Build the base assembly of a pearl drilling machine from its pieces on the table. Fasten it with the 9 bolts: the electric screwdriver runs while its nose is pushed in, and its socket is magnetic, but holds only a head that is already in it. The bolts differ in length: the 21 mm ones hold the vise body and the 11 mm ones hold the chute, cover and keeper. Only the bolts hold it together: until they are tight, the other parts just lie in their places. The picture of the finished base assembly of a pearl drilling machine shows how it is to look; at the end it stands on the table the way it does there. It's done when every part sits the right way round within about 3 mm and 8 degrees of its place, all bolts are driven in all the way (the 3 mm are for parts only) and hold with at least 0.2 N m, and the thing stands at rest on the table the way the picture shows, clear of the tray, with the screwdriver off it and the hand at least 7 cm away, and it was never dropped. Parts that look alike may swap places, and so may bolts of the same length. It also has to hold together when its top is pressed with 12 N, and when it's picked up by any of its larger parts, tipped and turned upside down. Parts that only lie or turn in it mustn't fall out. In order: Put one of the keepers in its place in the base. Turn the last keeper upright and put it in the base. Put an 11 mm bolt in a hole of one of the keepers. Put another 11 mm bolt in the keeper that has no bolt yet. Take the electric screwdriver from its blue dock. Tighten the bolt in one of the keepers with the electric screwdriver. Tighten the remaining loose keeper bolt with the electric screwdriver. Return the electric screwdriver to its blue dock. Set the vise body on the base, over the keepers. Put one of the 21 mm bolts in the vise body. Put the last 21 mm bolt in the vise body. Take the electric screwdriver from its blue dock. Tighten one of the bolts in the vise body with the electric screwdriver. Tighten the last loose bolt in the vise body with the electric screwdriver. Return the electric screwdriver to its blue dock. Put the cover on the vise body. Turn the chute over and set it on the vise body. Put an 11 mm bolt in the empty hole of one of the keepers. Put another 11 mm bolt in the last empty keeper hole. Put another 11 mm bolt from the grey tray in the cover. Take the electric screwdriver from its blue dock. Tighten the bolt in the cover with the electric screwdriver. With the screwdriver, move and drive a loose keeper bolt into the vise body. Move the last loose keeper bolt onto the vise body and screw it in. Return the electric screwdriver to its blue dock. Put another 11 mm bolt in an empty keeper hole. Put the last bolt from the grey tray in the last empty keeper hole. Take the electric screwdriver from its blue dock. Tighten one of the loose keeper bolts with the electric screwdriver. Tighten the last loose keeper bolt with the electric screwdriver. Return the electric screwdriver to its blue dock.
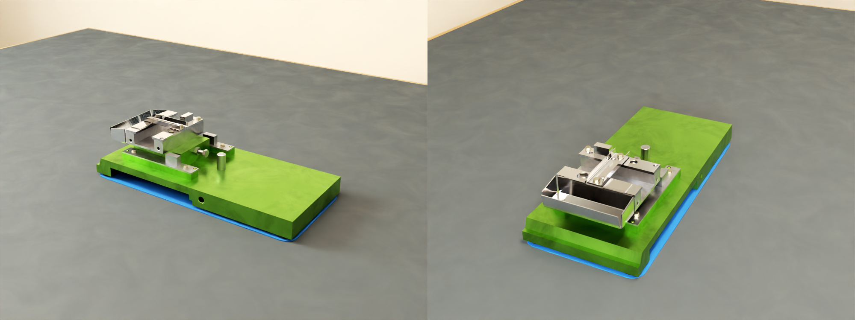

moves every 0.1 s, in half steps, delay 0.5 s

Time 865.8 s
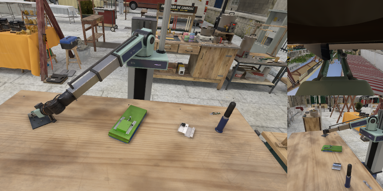C535 R338666419414548518479499402011e402631427

hold
hold
hold
hold
hold
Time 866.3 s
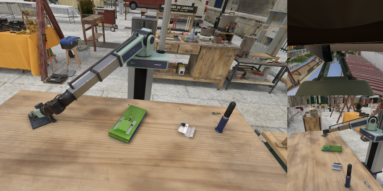C535 R338666419414547518479499402006e402631427

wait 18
R500498498
R500488498
R506472496500500498500
R524454495500502494500
R551444491499502488500
R581444487495502480500
R605450484494504474500
R623460481492504467500
R636468478492506463500
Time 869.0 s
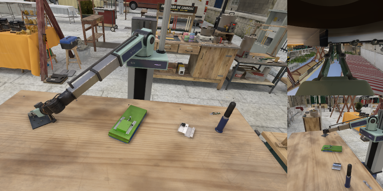C535 R339662419414548519479499402006e402627427

R640472478490506459500
R646474479490506457500
R647478481489506453500
R649482481487506451500
